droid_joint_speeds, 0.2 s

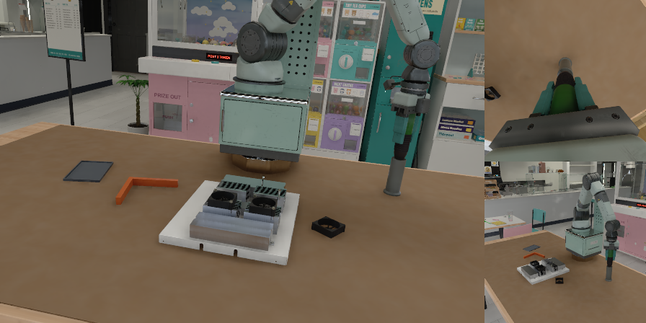R joints -62 38 19 114 -22 31 49, 103 396 165, 0 0 -100, -73 69 0, 37. Camera 1210 152 428, -93 -17 -33, -20 98 7

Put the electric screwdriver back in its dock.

[-0.01, 0.01, -0.01, 0.00, 0.00, 0.00, 0.01, 0.39]
